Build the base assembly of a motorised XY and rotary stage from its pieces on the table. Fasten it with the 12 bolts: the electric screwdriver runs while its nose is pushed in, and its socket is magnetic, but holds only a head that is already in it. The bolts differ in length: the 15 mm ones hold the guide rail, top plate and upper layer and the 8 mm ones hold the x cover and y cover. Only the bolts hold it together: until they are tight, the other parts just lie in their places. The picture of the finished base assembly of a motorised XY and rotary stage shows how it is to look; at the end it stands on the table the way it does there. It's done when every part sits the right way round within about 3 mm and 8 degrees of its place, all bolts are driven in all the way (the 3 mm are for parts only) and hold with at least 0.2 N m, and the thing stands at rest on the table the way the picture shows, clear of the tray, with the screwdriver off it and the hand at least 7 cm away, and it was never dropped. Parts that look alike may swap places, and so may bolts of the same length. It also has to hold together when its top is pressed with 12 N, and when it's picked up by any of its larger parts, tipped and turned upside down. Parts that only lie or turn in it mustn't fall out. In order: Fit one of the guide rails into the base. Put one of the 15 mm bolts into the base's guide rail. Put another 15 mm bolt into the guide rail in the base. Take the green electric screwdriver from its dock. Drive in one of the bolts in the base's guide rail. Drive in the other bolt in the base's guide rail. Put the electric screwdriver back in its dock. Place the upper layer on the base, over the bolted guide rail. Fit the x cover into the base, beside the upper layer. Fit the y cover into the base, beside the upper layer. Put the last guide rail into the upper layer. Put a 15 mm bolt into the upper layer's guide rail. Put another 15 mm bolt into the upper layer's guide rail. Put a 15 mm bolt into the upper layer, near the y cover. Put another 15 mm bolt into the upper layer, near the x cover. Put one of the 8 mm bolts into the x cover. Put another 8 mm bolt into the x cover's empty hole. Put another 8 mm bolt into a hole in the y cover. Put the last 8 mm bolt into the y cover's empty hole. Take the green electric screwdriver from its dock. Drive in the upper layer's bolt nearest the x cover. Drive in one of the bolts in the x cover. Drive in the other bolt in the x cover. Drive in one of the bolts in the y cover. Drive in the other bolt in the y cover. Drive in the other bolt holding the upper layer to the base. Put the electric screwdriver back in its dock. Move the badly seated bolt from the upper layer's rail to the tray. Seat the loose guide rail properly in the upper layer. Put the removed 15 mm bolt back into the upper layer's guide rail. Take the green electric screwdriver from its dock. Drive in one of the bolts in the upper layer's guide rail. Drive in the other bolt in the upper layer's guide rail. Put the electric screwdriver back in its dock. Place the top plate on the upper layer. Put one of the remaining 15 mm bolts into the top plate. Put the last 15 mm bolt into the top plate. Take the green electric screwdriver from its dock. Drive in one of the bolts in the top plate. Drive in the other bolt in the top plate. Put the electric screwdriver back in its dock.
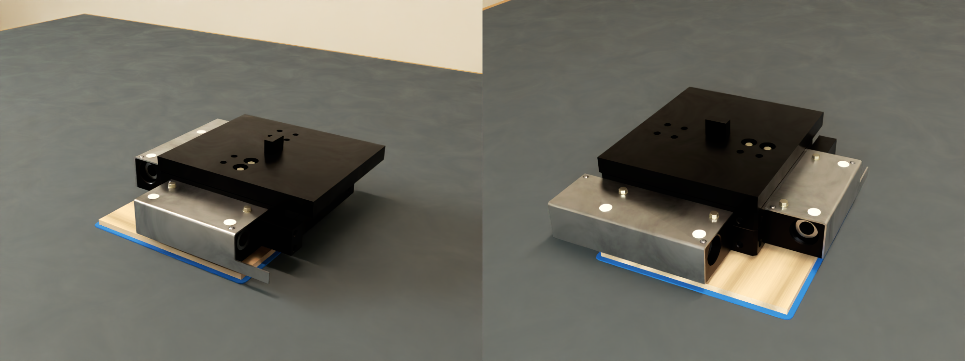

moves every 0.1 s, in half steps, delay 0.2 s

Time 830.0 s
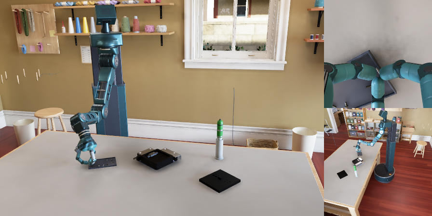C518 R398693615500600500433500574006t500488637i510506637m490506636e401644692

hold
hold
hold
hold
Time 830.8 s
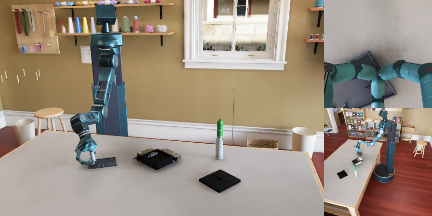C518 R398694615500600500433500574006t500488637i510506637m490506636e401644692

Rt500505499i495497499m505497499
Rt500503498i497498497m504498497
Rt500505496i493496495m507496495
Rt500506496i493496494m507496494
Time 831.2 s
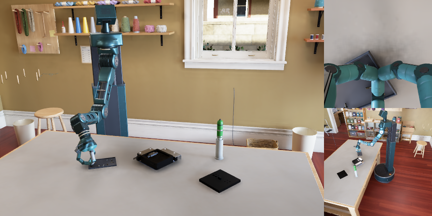C518 R398694615500600500433500574000t500492638i507504638m493504638e401644692

R500498500
R502496501
R502492501
R504490501
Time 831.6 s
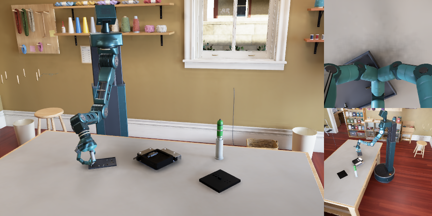C518 R398693615500600500433500574000t500492637i506504637m493504638e401644692

R504488501
R504488501
R504492501
hold
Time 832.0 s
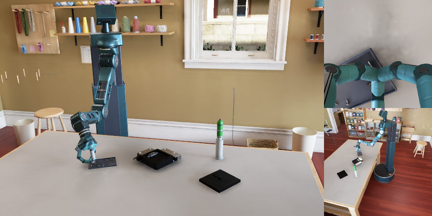C518 R399691615500600500433500574000t500493637i506504637m493504638e401644692

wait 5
Rt500504497i495497496m506497495
Rt500499498i500500498m501499497
Rt500494499i505503499m496502498
Rt500493500i506504500m495503500
hold
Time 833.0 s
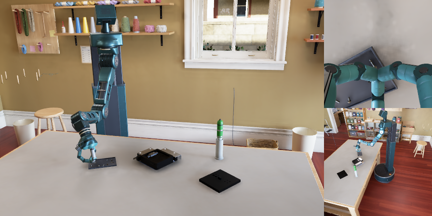C518 R399691616500600500433500574000t500492637i506504637m493504637e401644692

hold
Rm499501500
hold
R500498500t500498500i502501500m498501500
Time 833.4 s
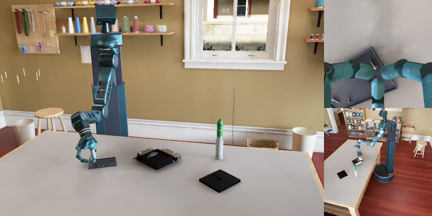C518 R399691616500600500433500574012t500485637i512507637m488507637e401644692

R500496500t500500499i501500500m499500500
R506494502t500495500i505503500m495503500
R514494502t500492500i507504500m493504500
R515498505t500493500
R510498503
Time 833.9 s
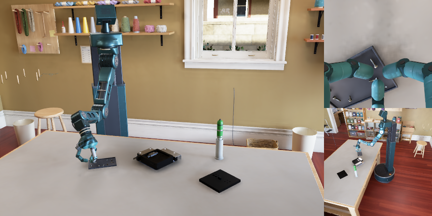C518 R400690616500600500433500574019t500482636i515509637m485509637e402644692

hold
hold
hold
hold
hold
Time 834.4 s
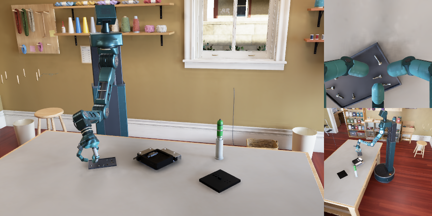C518 R401689616500600500433500574030t500477636i520512637m480512637e403645693

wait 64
R504498501500498500500
R511492506502492501500
R522488509504484499500t500501500i499499500m501499500
R532492512505478497500
R541496517506472496500t500501500i498499499m502499499
R546498521508468494500t500504498i495497497m505497497
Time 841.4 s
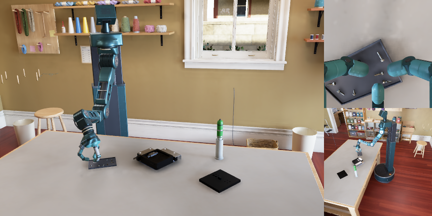C518 R403688617500600501429499570030t500477636i520512637m480512637e403644692

R546496521508466494500t500506497i492495495m508495495
R546496521510466495500t500509495i489494493m511494493
R546498521510466495500t500507497i492495495m508495495
R546498521508466494500t500504499i495497498m505497498
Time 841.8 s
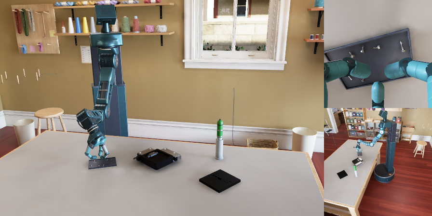C518 R412687621502600506415499553019t500481635i515509634m485509634e405644691

R544502521508468494500t500495504i507504506m493504506
R542506518508470496500
R534516513506478496500t500495504
R520526509503486497500
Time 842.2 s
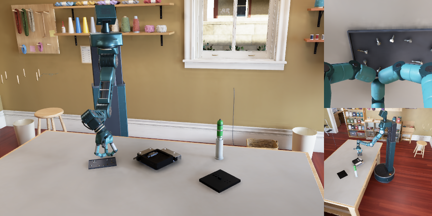C518 R421687626503599513405499531007t500486633i509505632m491505632e408642689

R507526504503494499500
R501514503
hold
hold
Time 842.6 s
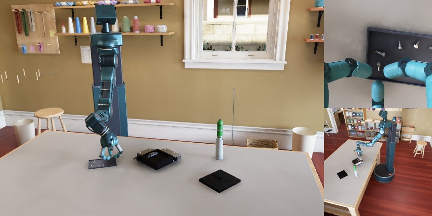C518 R426691628503599517402500520020t500481637i516509636m484509636e410642688

hold
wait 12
Rt500503499i499499500m501499500
R500504500t500506499i496498500m504498500
R501508498t500505500
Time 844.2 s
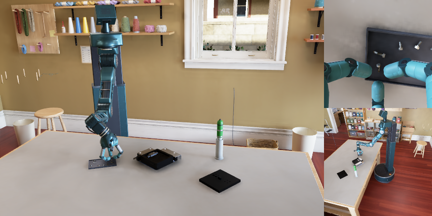C518 R426692628503599517402500520020t500481637i516509636m484509636e410642688

R500512500t500501500i499500500m501500500
R500514500t500502499i497498498m503498498
R500514500t500503498i496498498m504498498
R500512500i496498498m504498498
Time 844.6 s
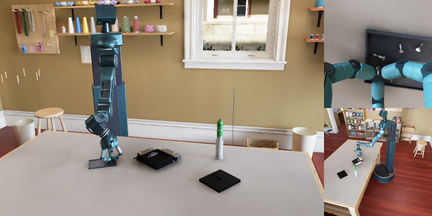C518 R426694628503599517402500520012t500486636i513507636m487507636e410642688

Rt500502499
R500502500t500498502i502501502m498501502
hold
hold
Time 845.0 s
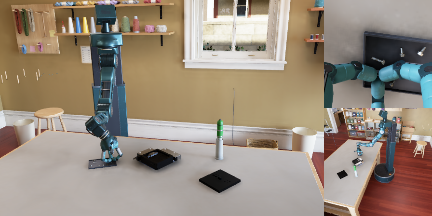C518 R426696628503599517402500520005t500489635i509505634m491505634e410642688

R500500500
hold
R500502500
R500504500
hold
R500502500
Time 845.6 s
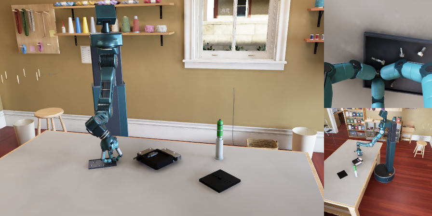C518 R426696628503599517402500520010t500487637i512507636m489507636e410642688

hold
R500502500t500505500i497498500m504498500
Ri496498500
Rt500505500m504498500
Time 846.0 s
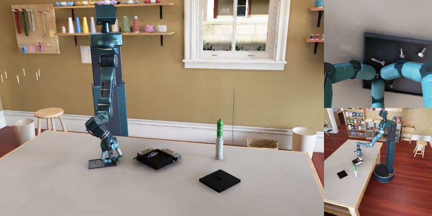C518 R426696628503599517402500520009t500487636i511507636m489507636e410642688

R500504500t500499500m503498501
Ri501500500m503498501
Rm503498501
Rt500504498i497498498m501500499
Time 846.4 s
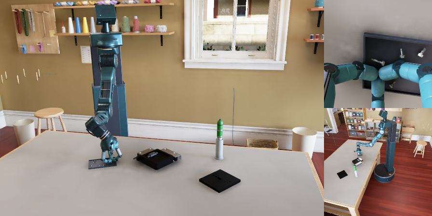C518 R426696628504599516402500520002t500490637i509505637m493504635e410642688

Rt500505497i494497496m502499498
hold
Rt500504498i495497497m502499499
hold
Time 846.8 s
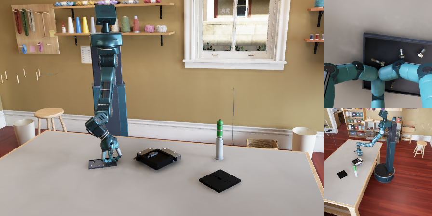C518 R426696628503599516402500520001t500490636i509505636m494503634e410642688

R499502502
R499498502
R500494500i496498497
R500490500i496498497
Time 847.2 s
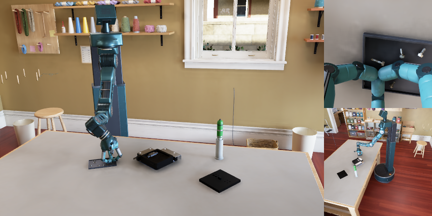C518 R426696628503599516402500520000t500491636i508505636m494503635e410642688

R500488500
hold
hold
hold
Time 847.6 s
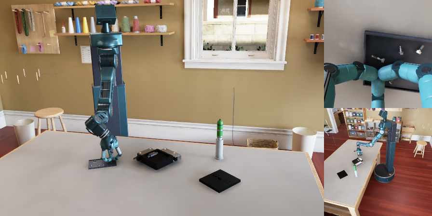C518 R426694628503599517402500520000t500491637i508505636m494503635e410642688

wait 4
R499492502496500499500
R499484504492502499500
R498482506484506499500
R499486508473508500500
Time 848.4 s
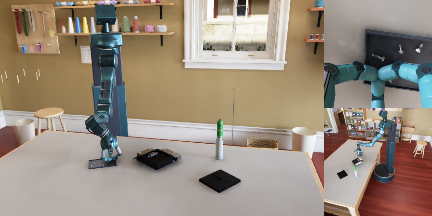C518 R426693628504599515402501520000t500491637i508505636m494503635e410642688

R498492512467510498500
R498494514465510497500i496498497
R498498512465510497500i496498497
R499500510469508498500i496498497
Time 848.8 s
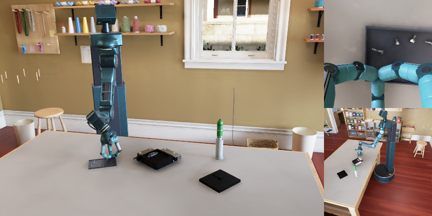C518 R426691629505600496404506526000t500491637i508505636m494503635e410649698

R499510510477506499500
R499520508487504500500
R498524508m503498498
R498518506498500499500
